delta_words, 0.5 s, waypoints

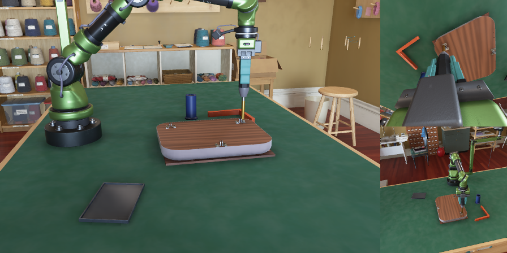R 164 195 1051, 0 100 0, -9 0 -100, 32. Camera 375, 0 32 95, 100 1 0

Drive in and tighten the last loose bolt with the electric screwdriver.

R left 1 up 1 near 9 tipaway 0 close 31
